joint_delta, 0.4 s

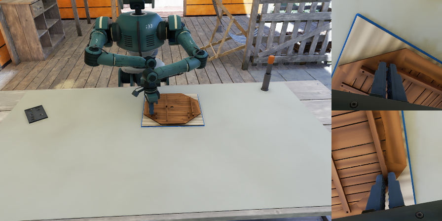R joints 85 3 -105 107 -107 80 -72, 322 59 33, 13 0 -99, 0 -100 0, 7. L joints 75 21 -86 86 -104 87 -11, 481 59 40, 1 -1 -100, -97 -24 -1, 5. Torso joints 324. Base. Camera 1610 96 793, -83 3 -55, 5 100 -1

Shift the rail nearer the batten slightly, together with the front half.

R497493502487499496497493 L483497487482494484473495 T498 B500500500
